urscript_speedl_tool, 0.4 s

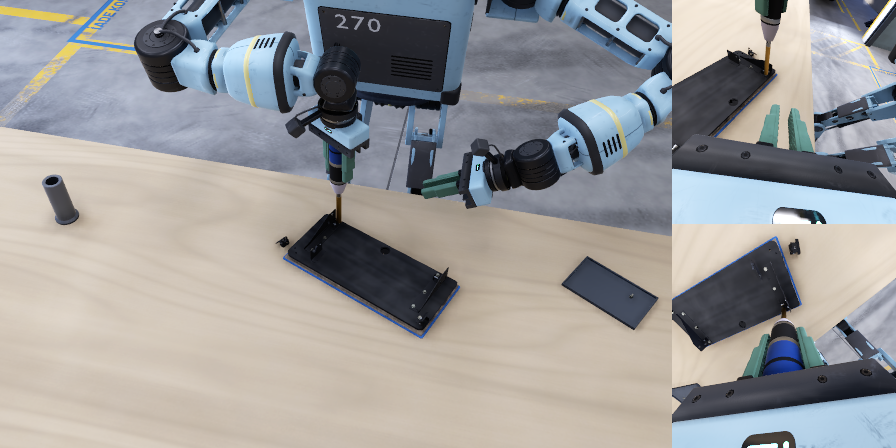R 10 794 900, 2 100 1, -68 1 73, 35. L 188 853 911, -85 48 20, 23 0 97, 14. Base. Camera 959, 0 72 69, 100 -1 0

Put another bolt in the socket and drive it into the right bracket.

speedl(in_tool([-0.006, 0.002, 0.000, 0.00, 0.00, 0.00]), a=5) # right
rq_move(197) # right
speedl(in_tool([0.000, 0.000, 0.000, 0.00, 0.00, 0.00]), a=5) # left
rq_move(223) # left
set_base([0.000, 0.000, 0.000])
